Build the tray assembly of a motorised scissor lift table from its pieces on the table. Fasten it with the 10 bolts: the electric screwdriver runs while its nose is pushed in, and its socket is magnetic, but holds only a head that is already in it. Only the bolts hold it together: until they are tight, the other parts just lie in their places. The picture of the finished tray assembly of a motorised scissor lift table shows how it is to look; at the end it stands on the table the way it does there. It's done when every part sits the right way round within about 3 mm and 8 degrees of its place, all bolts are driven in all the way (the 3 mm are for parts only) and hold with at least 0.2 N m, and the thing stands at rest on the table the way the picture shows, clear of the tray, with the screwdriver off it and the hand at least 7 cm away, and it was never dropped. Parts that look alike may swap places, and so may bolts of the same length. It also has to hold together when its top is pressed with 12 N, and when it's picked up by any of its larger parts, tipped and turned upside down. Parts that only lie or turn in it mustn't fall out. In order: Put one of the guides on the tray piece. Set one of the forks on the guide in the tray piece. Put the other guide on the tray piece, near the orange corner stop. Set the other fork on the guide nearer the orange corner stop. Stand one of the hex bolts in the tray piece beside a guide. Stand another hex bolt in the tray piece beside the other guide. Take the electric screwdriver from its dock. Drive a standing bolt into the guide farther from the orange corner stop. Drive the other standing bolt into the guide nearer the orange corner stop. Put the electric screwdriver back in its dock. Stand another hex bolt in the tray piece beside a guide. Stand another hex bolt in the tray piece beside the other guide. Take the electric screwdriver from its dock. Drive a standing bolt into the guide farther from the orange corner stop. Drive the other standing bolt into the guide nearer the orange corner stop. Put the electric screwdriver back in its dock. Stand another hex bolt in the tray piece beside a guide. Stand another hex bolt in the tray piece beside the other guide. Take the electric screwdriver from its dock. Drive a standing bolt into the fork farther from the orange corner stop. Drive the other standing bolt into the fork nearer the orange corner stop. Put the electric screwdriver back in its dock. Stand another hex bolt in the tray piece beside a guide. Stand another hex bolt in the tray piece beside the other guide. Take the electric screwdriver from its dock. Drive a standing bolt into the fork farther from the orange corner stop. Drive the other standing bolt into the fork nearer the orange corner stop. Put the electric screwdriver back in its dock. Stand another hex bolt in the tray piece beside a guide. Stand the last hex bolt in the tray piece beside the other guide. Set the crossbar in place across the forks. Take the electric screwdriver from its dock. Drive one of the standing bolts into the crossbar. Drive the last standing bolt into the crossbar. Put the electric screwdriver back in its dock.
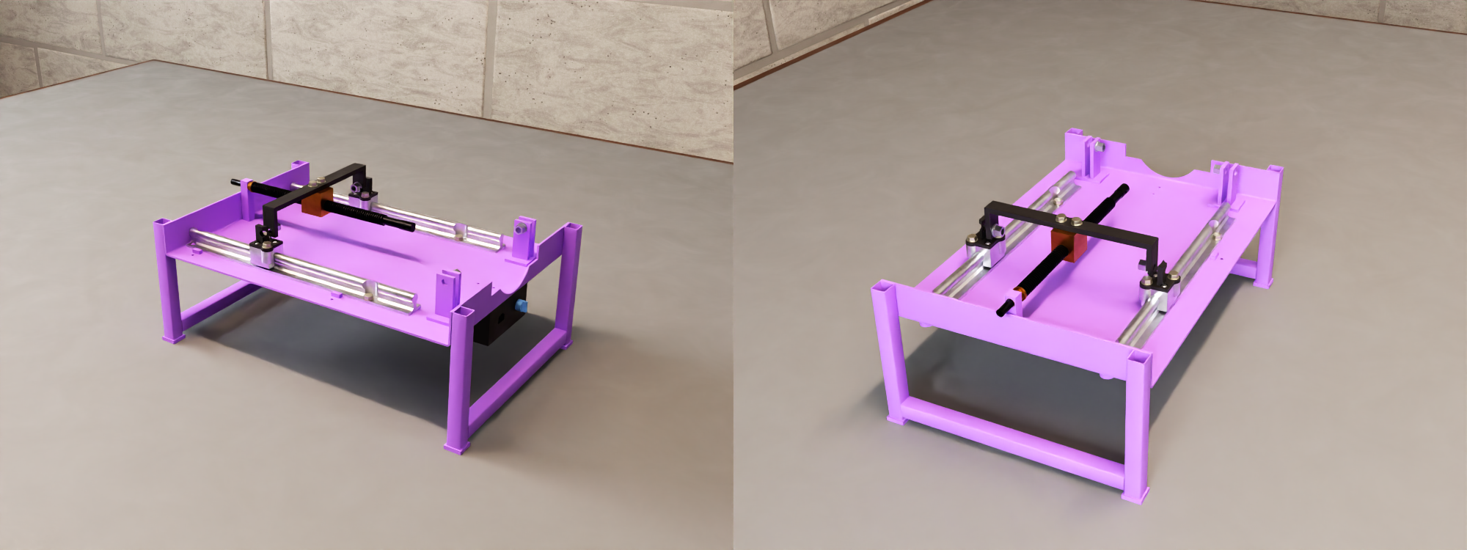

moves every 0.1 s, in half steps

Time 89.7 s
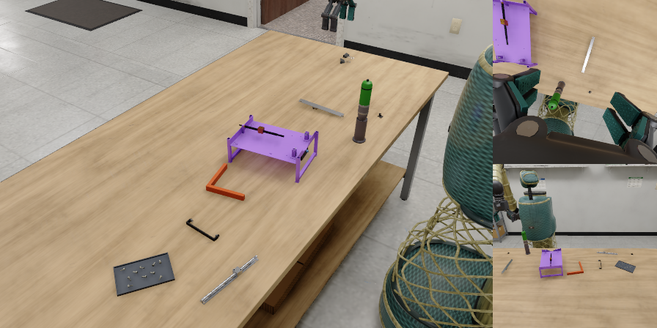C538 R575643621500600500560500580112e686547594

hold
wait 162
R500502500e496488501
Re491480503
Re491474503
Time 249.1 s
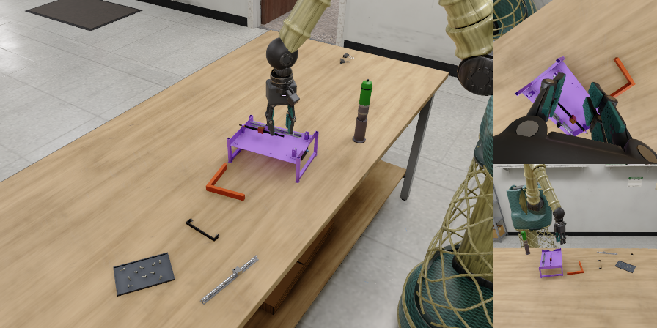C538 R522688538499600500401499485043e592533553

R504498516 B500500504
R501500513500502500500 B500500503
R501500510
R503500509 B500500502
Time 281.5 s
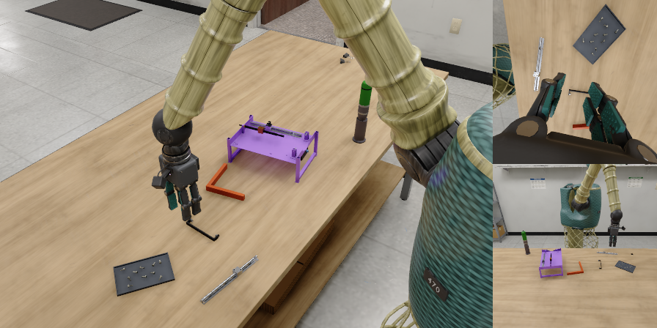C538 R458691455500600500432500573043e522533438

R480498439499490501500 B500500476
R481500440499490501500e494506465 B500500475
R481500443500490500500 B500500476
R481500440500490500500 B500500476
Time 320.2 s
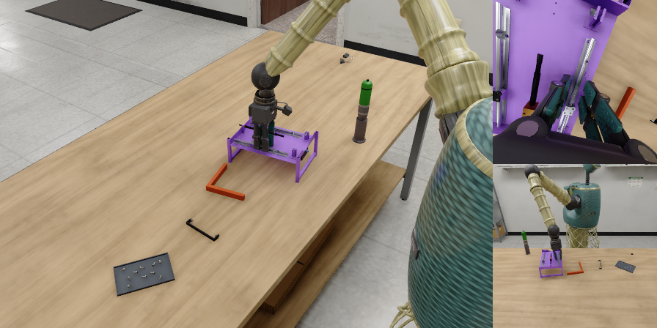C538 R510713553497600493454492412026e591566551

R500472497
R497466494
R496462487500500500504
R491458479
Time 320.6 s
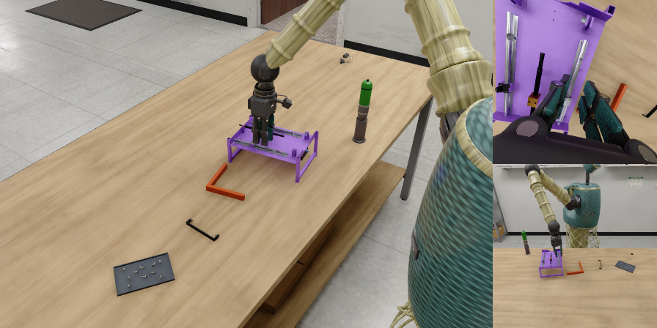C538 R509706551496600493454492412026e594562550

R485458467
R480464453
R476470440501498499507
R472474427
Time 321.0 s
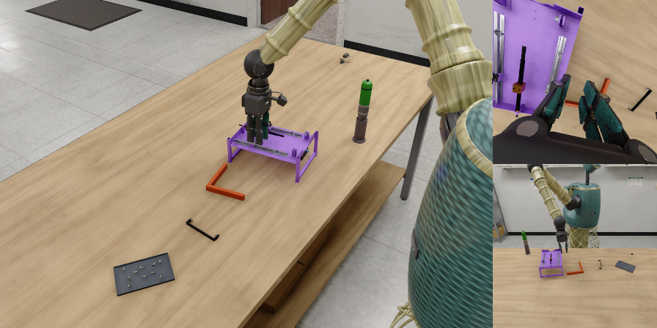C538 R504698540497600494455493411032e592556544

R468478417500498500510
R465480412
R464482407500498500504
R461486407
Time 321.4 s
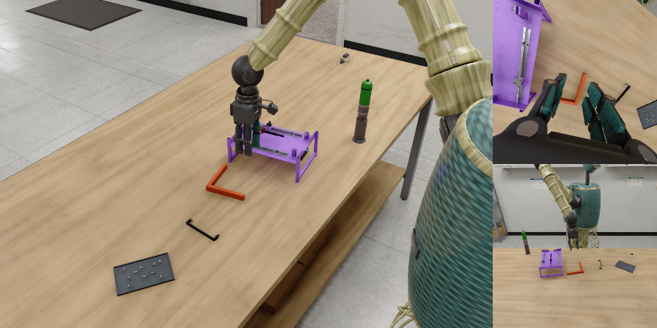C538 R496694520497600494456494410040e582550534

R457490406500498500503
R457496406
R455500404500498500504
R458504404
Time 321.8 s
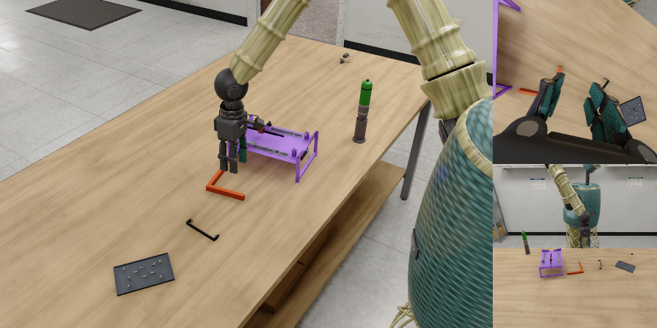C538 R486693499498600495457495410046e568547522

R459508403500498500504
R458510404
R457510406501498501503e435498429
R455508407
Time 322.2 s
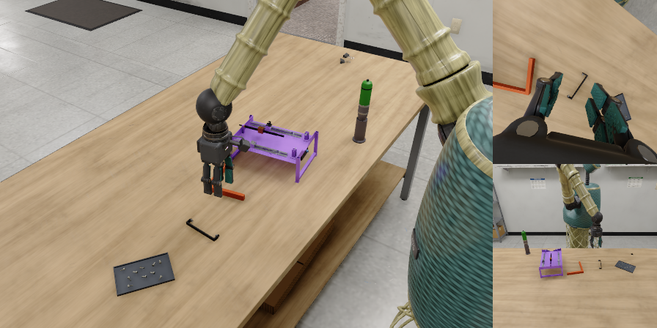C538 R478696481498600496458496409052e552546507

R457508406500498500504
R459510409
R458512410500498500504
R458516407
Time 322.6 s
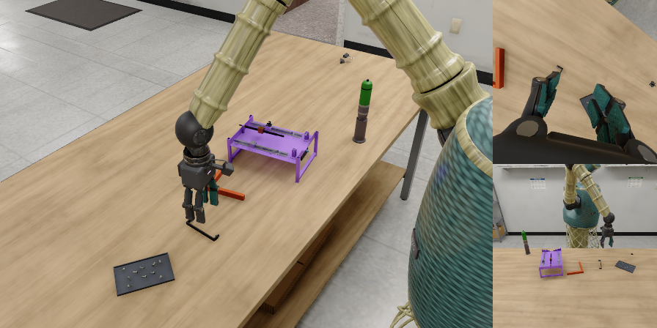C538 R468698461499600497459497409060e539548493

R457520406500498500503e446520427
R457522409
R457522409501498501504
R459524412
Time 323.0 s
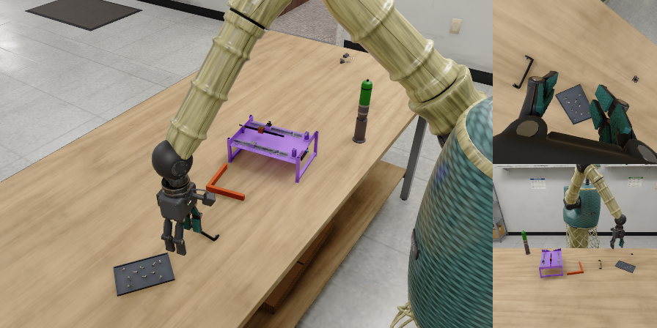C538 R458703440499600498461498408067e528553476

R459528412500498500504
R459530412
R462532414500500500503
R465534414501498501500
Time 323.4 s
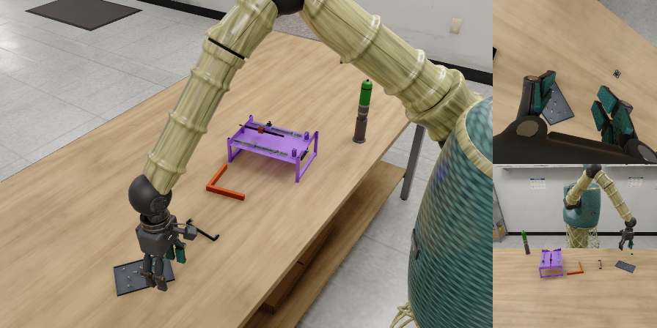C538 R448711418500600499462499408074e517562462

R466536416500498503503
R469536427
R472536439500498500500
R477532447
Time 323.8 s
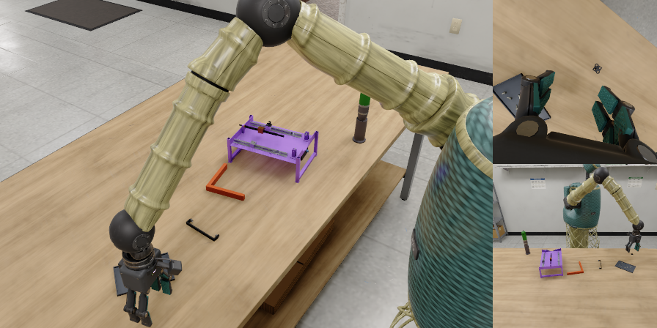C538 R442718404500600500463500407077e509572450

R481528457
R485522467
R488518479500500503505
R493512490
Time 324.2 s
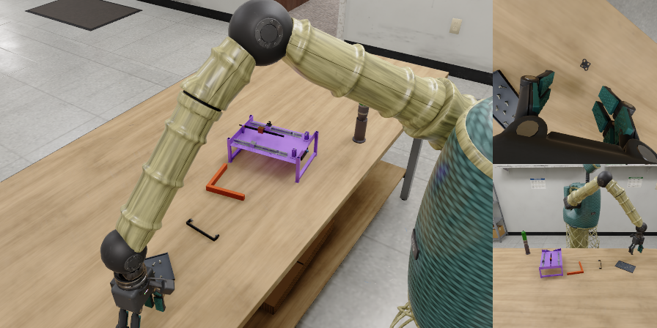C538 R438723396500600500463500407083e506578444

R497506497
hold
R500502500500500500497
hold
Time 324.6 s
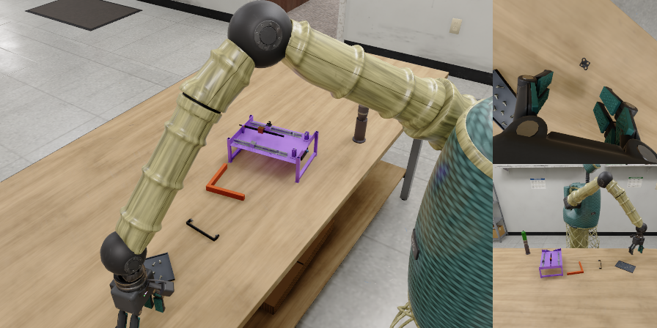C538 R437724396499600500463500407082e505579443

hold
hold
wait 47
R500498500
R500494500
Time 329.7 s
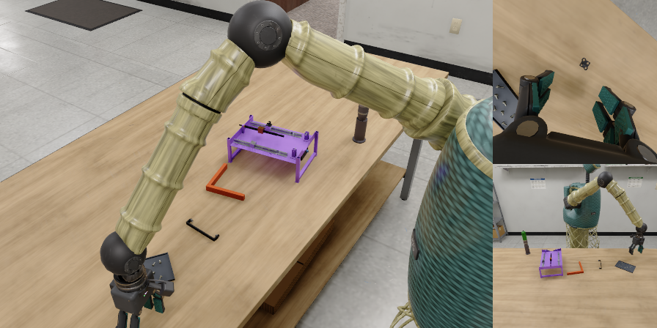C538 R437724396500600500463500407079e505579443

R500490500500502500503
R503488500500508500503e507488490
R503488497500514500494
R502486493500524500500
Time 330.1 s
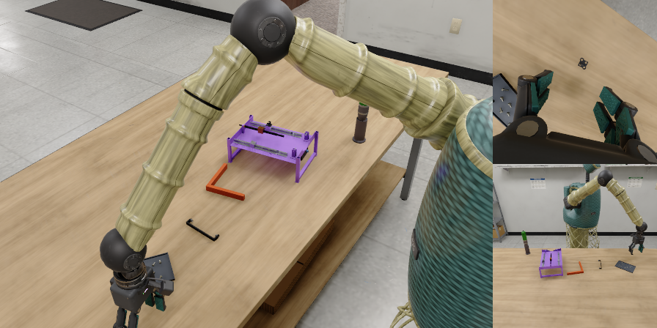C538 R438721395500600500455500410076e507577441

R503486492500532500486
R506486492500540500500
R506488492500550500494
R507492490500556500500
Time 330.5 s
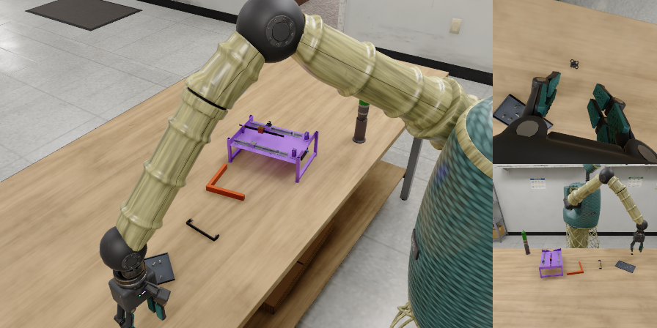C538 R439719394499600500432499427060e510573435

R510496487499562499493
R510498487499564499500e511492468
R509498489500564500494e507494482
R509498489501564499500e503498494
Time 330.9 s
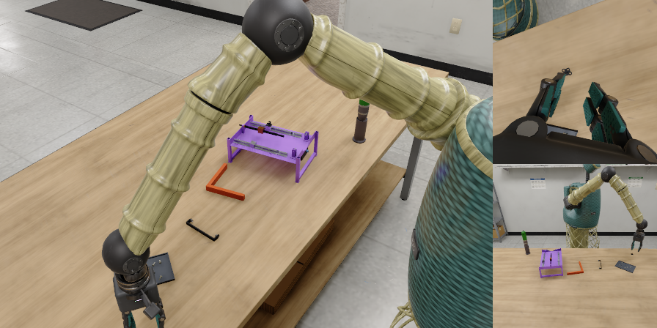C538 R441718391499600499405499467044e512571428

R509498489501566499494e499500504
R510498487500566500500e500498503
R510500487500562500495e501498499
R509504489500558500500e499502499
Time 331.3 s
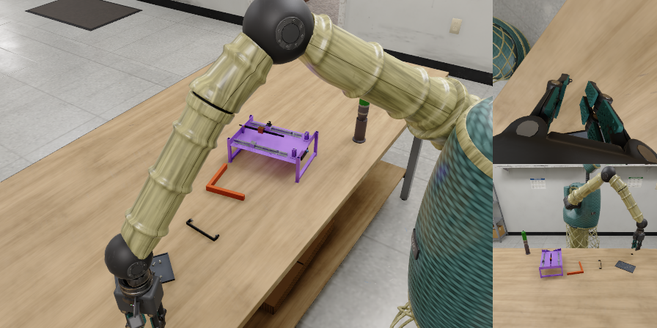C538 R443718388499600500403499522032e512571428

R507512490500552500496e499506490
R506520492500544500500e496510490
R504524493500534500500e492516497
R501528496500526500500e486520505
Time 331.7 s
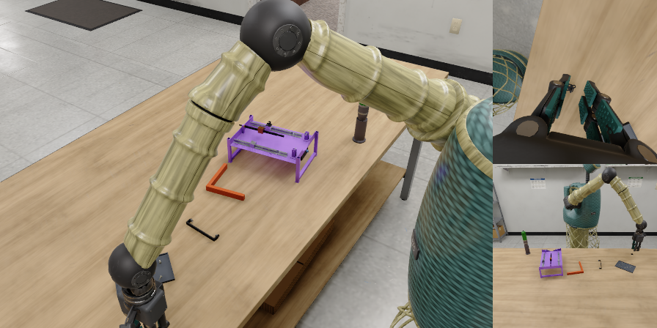C538 R444723386500600500414499551027e511573427

R501532499500518500500e483524508
R501530499500510500500
R503530497500504500503
R503526497
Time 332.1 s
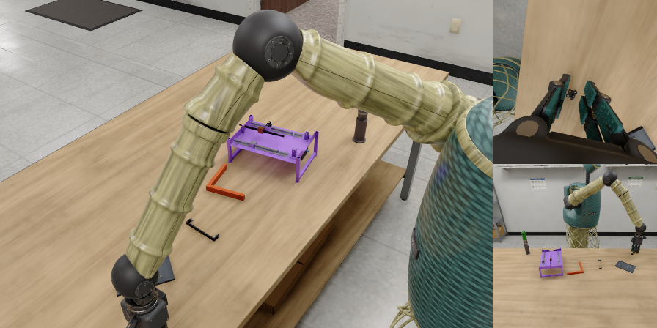C538 R444730386500600500418500557031e508578427

R503524500
R501516501499498501496e493512507
R500508500
R500502500500500500500
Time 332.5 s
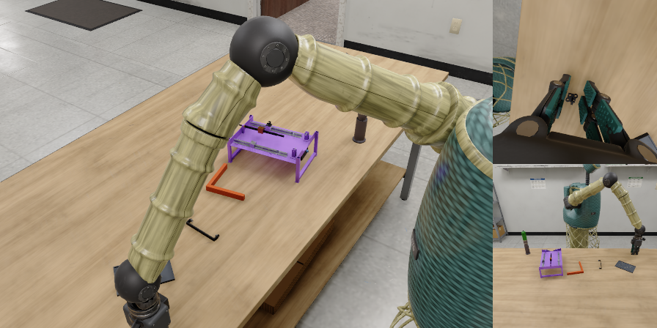C538 R444733386499600500418500557026e507580427

hold
hold
hold
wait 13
R500500500500500500473
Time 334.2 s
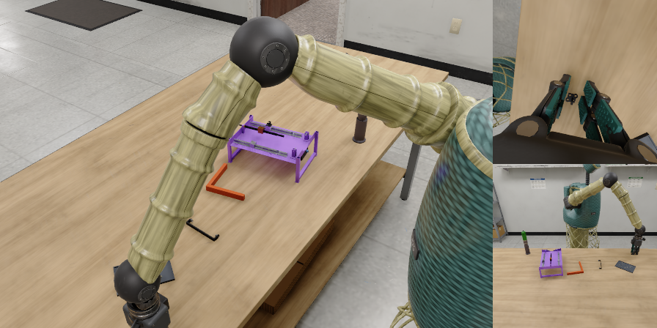C538 R444733386499600500418500557026e507581427

hold
hold
hold
hold
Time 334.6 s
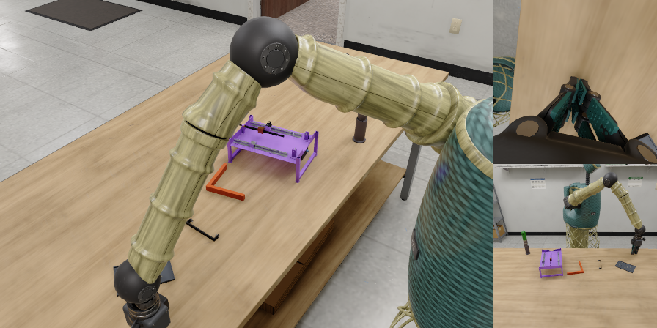C538 R444733386499600500418500557002e507581427

hold
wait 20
R500496500
R500490500
R500482503
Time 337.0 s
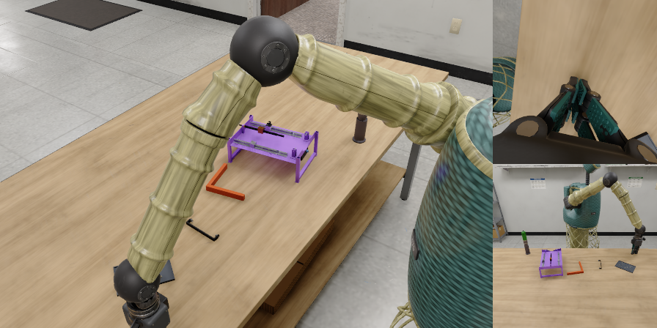C538 R444732386499600500418500557002e507580428

R501476507
R505472514
R508470526e509474530
R512468541
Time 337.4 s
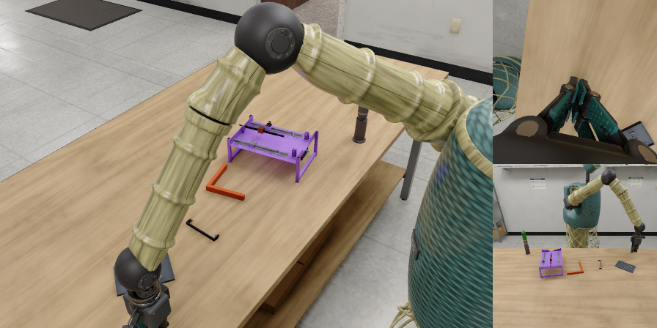C538 R445727388499600500418499557002e509575431

R516466554
R523468564
R527470571
R532474580
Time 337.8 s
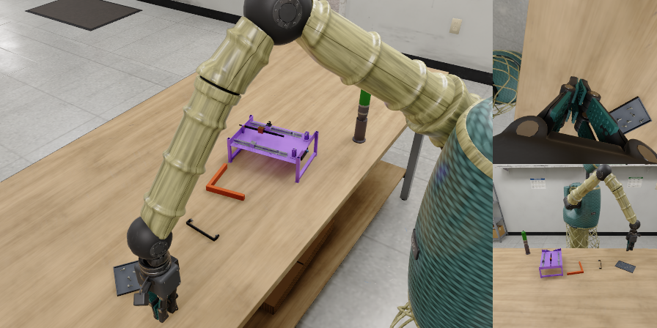C538 R450720401499600499418499557002e514566442

R534476587
R531480590
R528482592
R529480594
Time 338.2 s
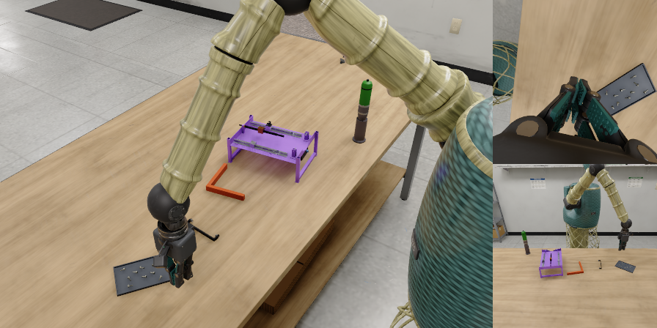C538 R457715420499600499418500557002e519558456

R532474594
R532476591
R531480593
R532482591
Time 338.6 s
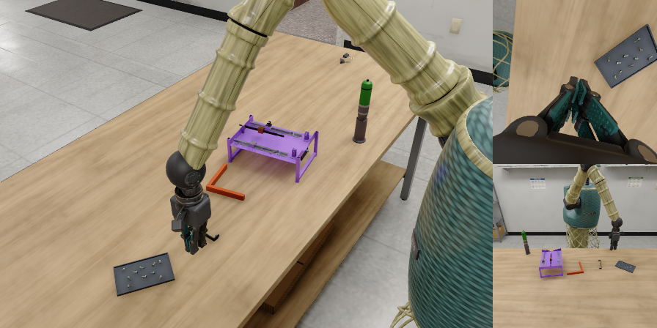C538 R464710441499600499418500557002e527552471

R534480593501498499500
R535478591501494499500
R536480590501488499500
R535484591501480499500
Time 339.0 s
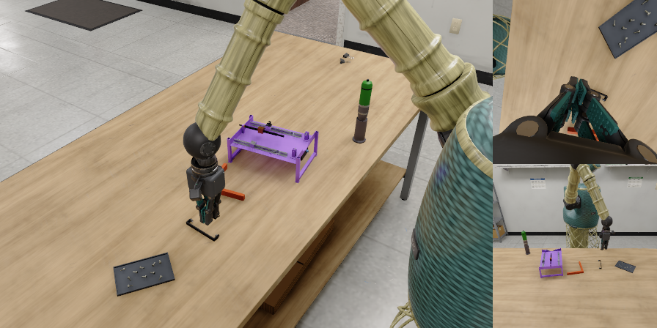C538 R472706462499600499416500554002e537548486

R534486590501474499500e548498587
R532488591500466500500
R533490595500460500500
R533490595503454500500
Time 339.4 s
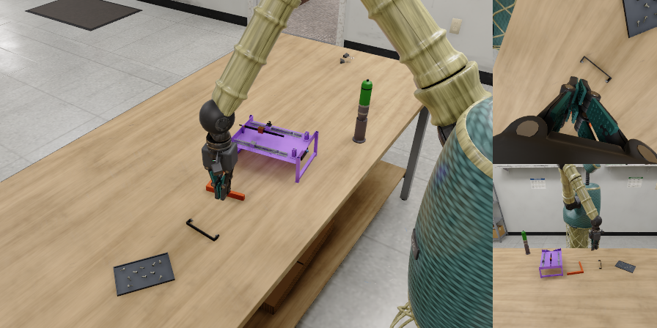C538 R481703485500600499405500530002e549549508

R532488594503450500500
R531488593501448499500
R528488592501446499500
R525486590500446500500
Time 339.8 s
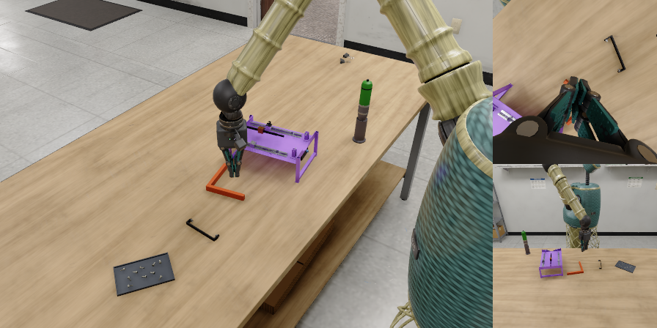C538 R488700506500600499400500490002e566554529

R527484588500446500500
R528482592503446500500e583540578
R529484597503446500500
R528488595501448499500
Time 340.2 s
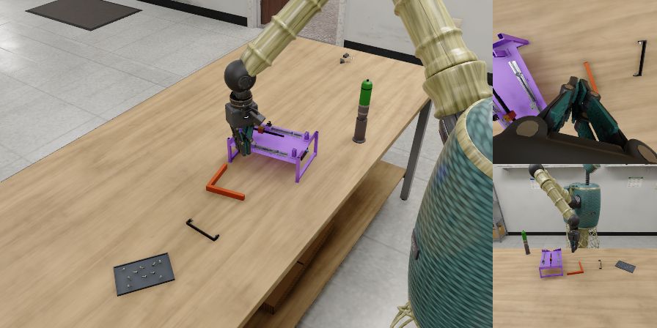C538 R495697527500600499413500450002e586563548

R525492590501448499500
R528498578503452500500
R531502570503456500500e563542542
R527508560501464499500
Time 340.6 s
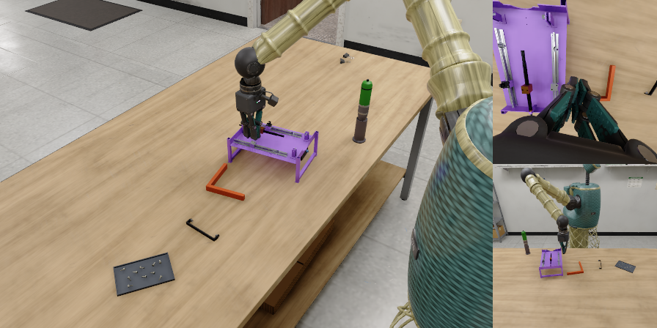C538 R502696545500600500437500422002e601573559

R520516550501472499500
R511522537501478499500
R507526524501484499500
R503530511501492501500
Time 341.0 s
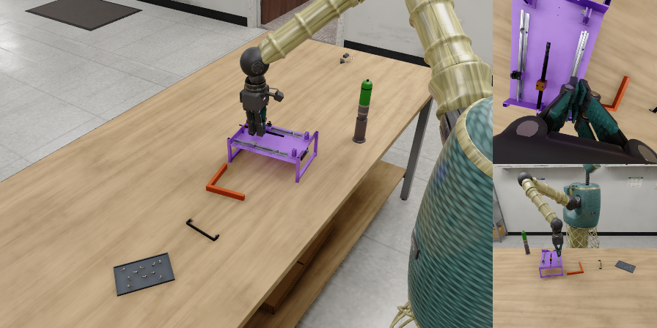C538 R505701554501600500452500412002e605579563

R500530503
R500526500e493516507
R500520497500500500500
R500514497
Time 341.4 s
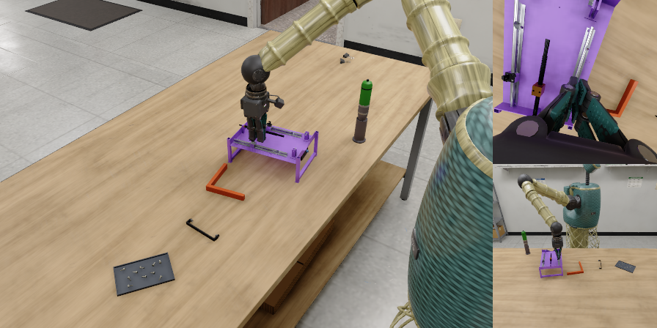C538 R505708554501600500453500412002e604582564

R501508499
hold
hold
R499498499
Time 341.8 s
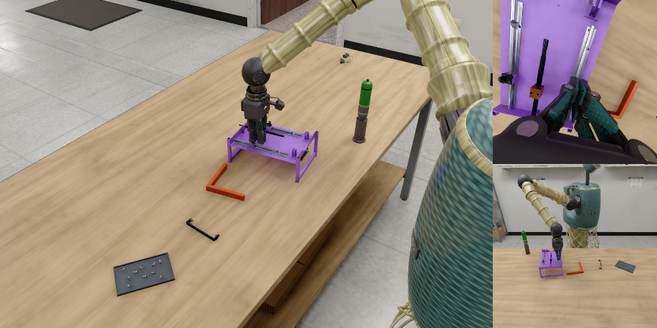C538 R505709554500600500453500412002e603583565

hold
hold
hold
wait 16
R501500499
